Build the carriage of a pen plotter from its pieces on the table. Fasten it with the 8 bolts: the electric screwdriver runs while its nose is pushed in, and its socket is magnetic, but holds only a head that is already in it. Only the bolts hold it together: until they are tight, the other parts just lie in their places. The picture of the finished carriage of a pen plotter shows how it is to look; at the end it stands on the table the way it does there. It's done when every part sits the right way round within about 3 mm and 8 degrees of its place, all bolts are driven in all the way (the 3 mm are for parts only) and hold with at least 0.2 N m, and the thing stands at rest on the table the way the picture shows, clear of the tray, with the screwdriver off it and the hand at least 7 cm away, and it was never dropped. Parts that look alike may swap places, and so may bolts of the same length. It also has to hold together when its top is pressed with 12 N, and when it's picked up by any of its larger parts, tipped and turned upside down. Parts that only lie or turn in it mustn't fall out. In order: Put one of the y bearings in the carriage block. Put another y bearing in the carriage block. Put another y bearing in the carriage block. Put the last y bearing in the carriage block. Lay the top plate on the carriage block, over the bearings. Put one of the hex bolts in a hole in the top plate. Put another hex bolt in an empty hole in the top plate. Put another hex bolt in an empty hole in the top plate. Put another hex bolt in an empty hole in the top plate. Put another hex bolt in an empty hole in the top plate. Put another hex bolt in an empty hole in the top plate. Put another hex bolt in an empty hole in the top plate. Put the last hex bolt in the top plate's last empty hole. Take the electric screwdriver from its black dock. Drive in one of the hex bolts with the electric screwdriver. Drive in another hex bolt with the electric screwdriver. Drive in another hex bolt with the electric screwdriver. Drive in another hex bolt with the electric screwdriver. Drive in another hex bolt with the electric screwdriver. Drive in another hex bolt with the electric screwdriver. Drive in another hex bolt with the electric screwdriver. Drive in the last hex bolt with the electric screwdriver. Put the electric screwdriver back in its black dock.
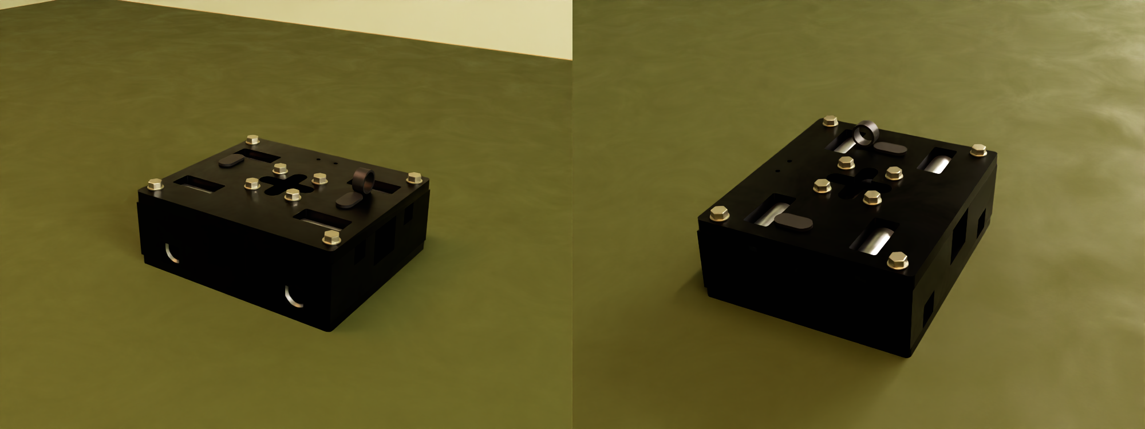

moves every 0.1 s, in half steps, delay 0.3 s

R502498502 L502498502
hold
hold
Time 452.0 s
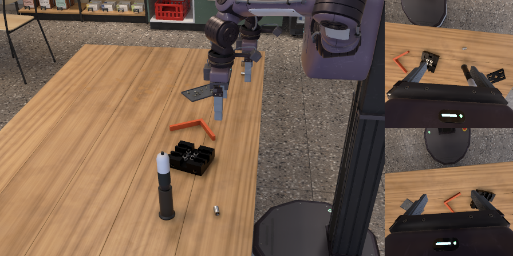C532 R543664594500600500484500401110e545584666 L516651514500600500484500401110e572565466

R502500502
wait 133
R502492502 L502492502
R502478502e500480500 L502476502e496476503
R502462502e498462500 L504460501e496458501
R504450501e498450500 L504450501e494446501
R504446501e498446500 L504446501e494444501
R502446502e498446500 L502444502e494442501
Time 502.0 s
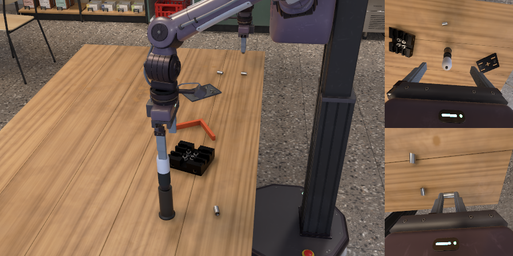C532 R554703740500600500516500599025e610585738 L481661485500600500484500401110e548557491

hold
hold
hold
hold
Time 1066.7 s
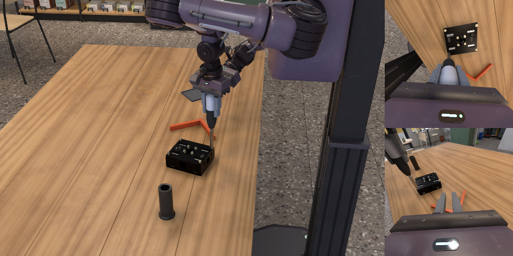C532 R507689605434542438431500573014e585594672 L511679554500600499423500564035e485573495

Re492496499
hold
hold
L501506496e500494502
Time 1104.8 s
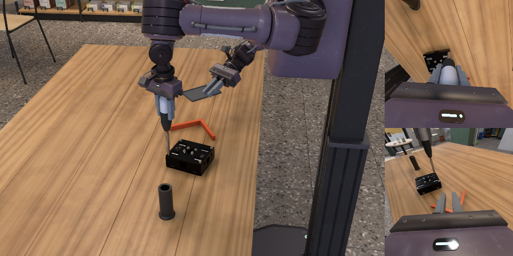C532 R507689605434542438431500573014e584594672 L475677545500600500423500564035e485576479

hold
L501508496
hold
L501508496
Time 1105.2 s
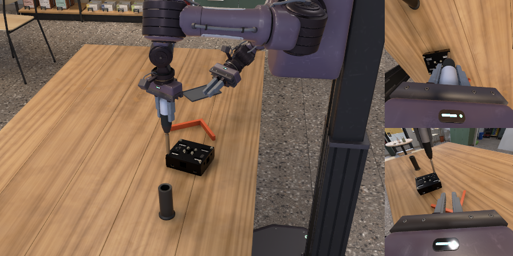C532 R508689605434542438431500573014e584594672 L475678546500600500423500564035e484577480

hold
L504510497
hold
hold
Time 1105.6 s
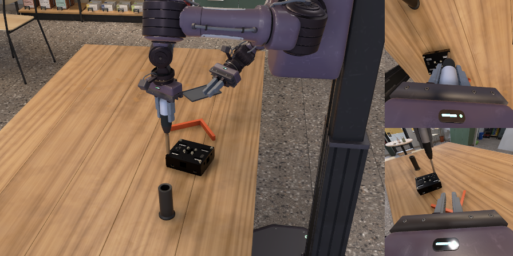C532 R508689605434542438431500573014e584594672 L475678545500600500423500564035e484577480

hold
L501510496
hold
hold
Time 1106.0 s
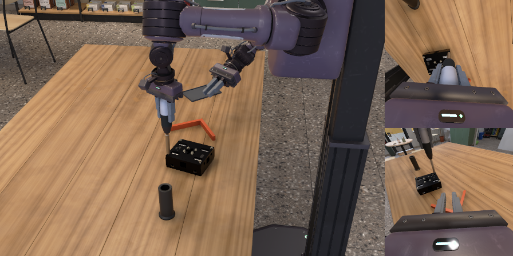C532 R508689605434542438431500573014e584594672 L475679546500600500423500564035e484577480

L501510496
hold
hold
L503510495
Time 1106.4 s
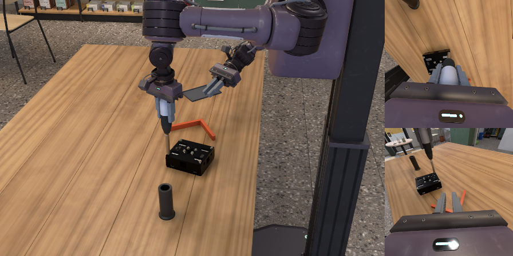C532 R508689605434542438431500573014e584594672 L475679546500600500423500564035e484577480

hold
hold
L502510498
hold
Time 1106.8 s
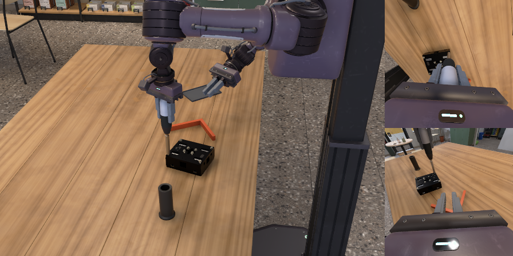C532 R507689605434542438431500573014e584594672 L475679545500600500423500564035e484577480

hold
L501510496
hold
hold
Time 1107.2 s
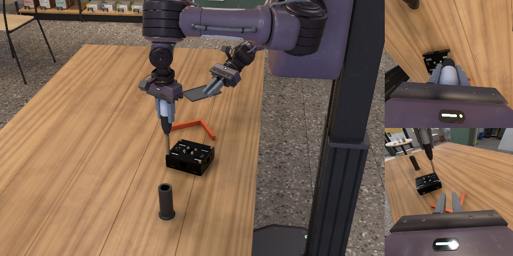C532 R508689605434542438431500573014e584594672 L475679546500600500423500564035e484577480

hold
hold
hold
hold
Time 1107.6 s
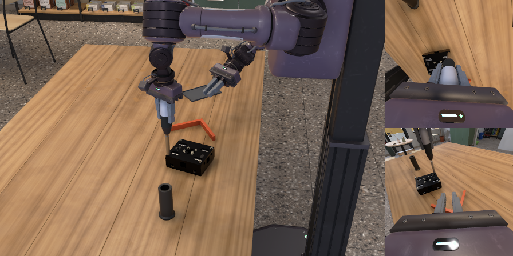C532 R508689605434542438431500573014e584594672 L475680546500600500423500564035e484578480

L503510495
hold
hold
L502510498
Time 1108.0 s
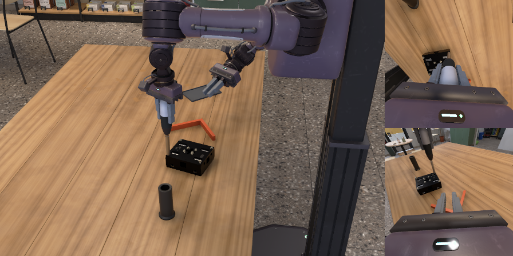C532 R507689605434542438431500573014e584594672 L475680546500600500423500564035e484578480

hold
hold
hold
hold
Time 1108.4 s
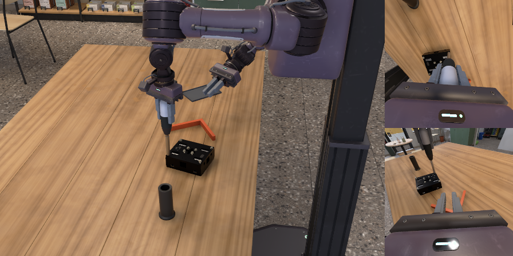C532 R508689605434542438431500573014e584594672 L475680545500600500423500564035e484578480

hold
hold
Le509664460
Re500500500
Le513596469
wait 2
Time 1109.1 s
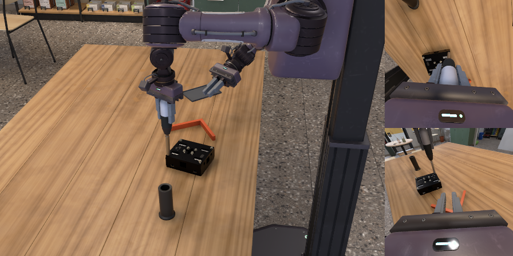C532 R508689605434542438431500573014e584594672 L476680546500600498423501564034e484586479

hold
hold
hold
hold
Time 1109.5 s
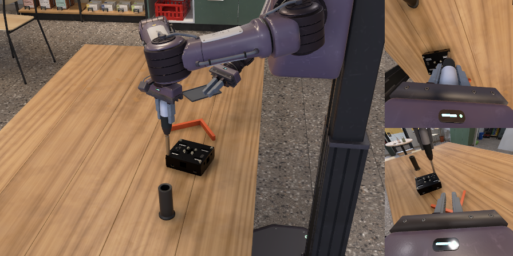C532 R507689605434542438431500573014e583594672 L475680546501600501423500564035e485598475

hold
hold
hold
hold
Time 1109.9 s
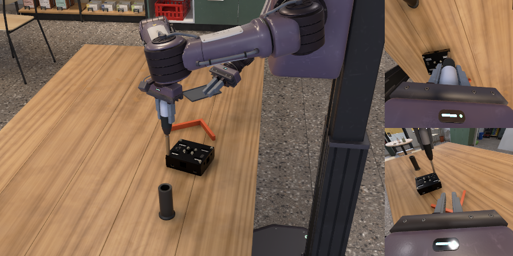C532 R508689605434542438431500573014e583594672 L475680546501600500423500564035e485598475

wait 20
L501504496
L501488494e496480501
L501476494e494464501
L501480494e496468503
L506480497
L514482501e497478507
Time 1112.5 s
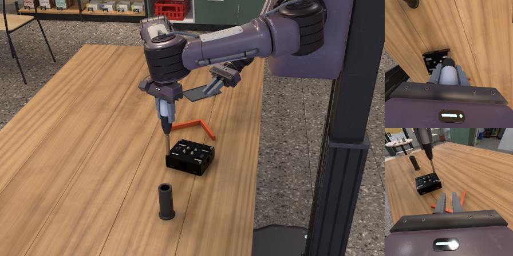C532 R507689605434542438431500573014e584594672 L475679546501600501423500564035e485596475

L525484503e497472507
L542486504e498466509
L552492507e498462513
Re492500499 L550500505e499468516
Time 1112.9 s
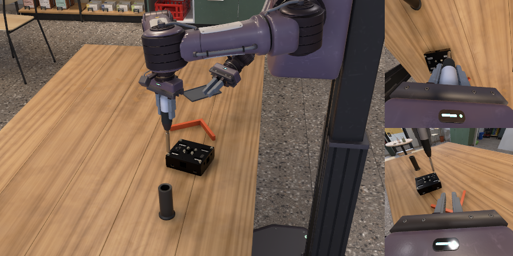C532 R507689605434542438431500573014e584594672 L476675545500600500423500564035e484590475

L539502503e499476516
L523504502e500482512
Re496502501 L510504500
hold
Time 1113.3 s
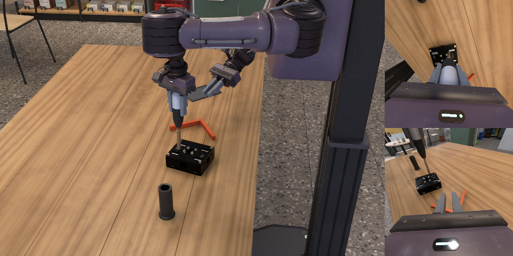C532 R507689605434542438431500573014e584594672 L486674547500600500423500564035e484583477

L502498498
hold
hold
hold
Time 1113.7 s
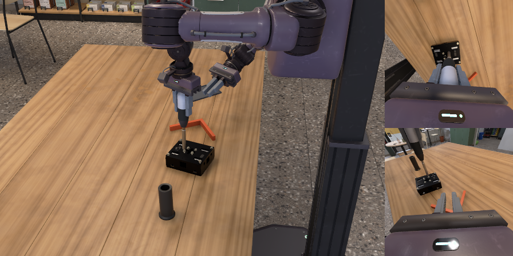C532 R507689605434542438431500573014e584593672 L489675548500600500423500564035e484580479

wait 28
L502502500
L500508500
L500512500
L502512500
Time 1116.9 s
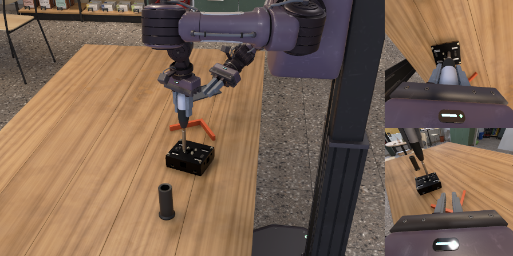C532 R507689605434542438431500573014e584593672 L489675548500600500423500564035e484580479

L502514498
L501512496
hold
hold
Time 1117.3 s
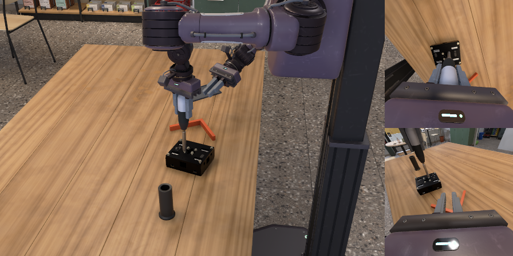C532 R508689605434542438431500573014e584593672 L489677548500600500423500564035e484581480

L501506496
L501508496
hold
hold
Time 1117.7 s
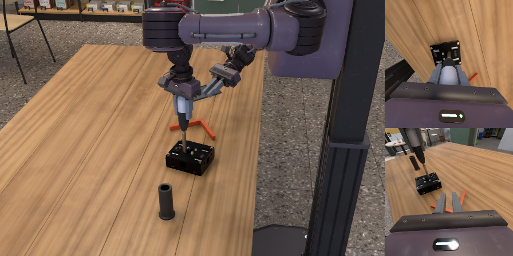C532 R507689605434542438431500573014e583594672 L489678548500600500423500564035e484582480

L501508496
hold
L501508496
hold
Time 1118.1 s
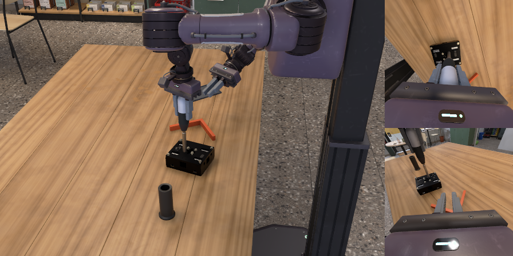C532 R507689605434542438431500573014e583594672 L489678548500600500423500564035e484582480

L501508496
L501510496
hold
hold
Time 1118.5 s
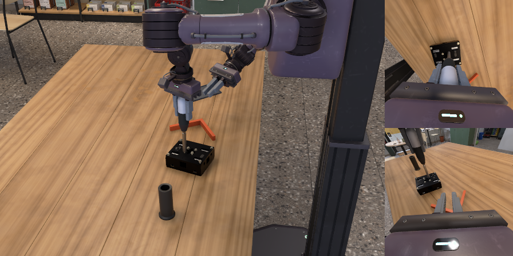C532 R507689605434542438431500573014e583594672 L489679548500600500423500564035e484582480

hold
hold
L501510496
hold
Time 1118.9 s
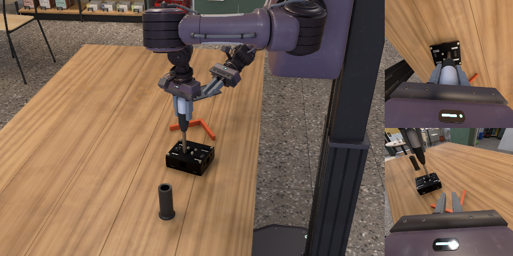C532 R508689605434542438431500573014e583594672 L489679548500600500423500564035e484582480

L501508496
hold
L501508496
L501508496
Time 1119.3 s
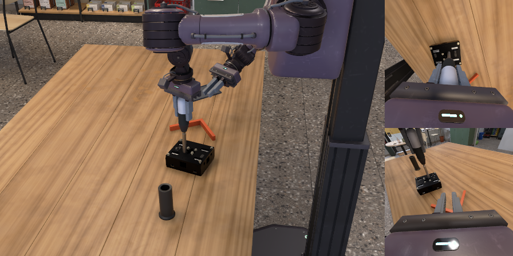C532 R508689605434542438431500573014e583594672 L489679548500600500423500564035e484583480

L501508496
hold
hold
hold
